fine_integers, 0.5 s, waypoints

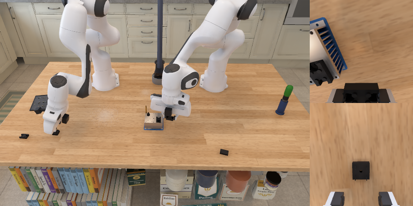R 522 -512 60, -3 -28 -96, -100 9 0, 41. L 472 59 85, 1 1 -100, 28 96 1, 38. Camera 1416 6 894, -79 -2 -61, -3 100 0
52158,-51225,6022,19643,-21579,2729,4144,47216,5886,8537,4388,31042,97,3751

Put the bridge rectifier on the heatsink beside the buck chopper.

52093,-51209,6038,19650,-21614,2749,4145,46020,1640,8948,14022,28055,59,2762
